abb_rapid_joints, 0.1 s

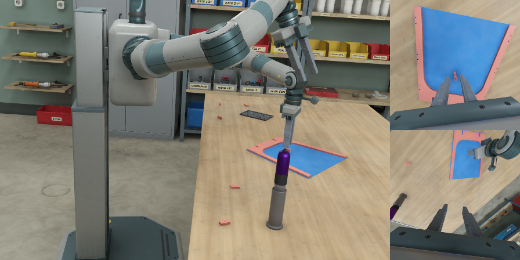R joints 119 63 -88 114 -91 96 -68, 589 -388 381, 45 -8 -89, 80 48 36, 46. L joints 84 -2 -94 63 -94 84 -147, 665 -106 41, 0 0 -100, -54 -84 0, 30. Torso joints 626. Base. Camera 55 -1655 632, 14 93 -33, 99 -13 6
T_ROB_R: MoveAbsJ [118.9,62.9,-88.1,113.9,-90.5,96.4,-67.7], vmax, fine, tool0;
T_ROB_R: g_MoveTo 46.5;
T_ROB_L: MoveAbsJ [84.4,-2.4,-93.8,63.2,-93.6,84.3,-146.7], vmax, fine, tool0;
T_ROB_L: g_MoveTo 30.4;
Set_torso [626.3];
Set_base [0.0,0.0,0.0];

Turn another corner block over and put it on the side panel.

T_ROB_R: MoveAbsJ [116.3,63.7,-86.5,112.8,-83.2,92.9,-61.6], vmax, fine, tool0;
T_ROB_R: g_MoveTo 41.2;
T_ROB_L: MoveAbsJ [86.8,2.1,-92.6,71.0,-92.3,86.4,-135.1], vmax, fine, tool0;
T_ROB_L: g_MoveTo 32.4;
Set_base [0.0,-0.1,0.0];
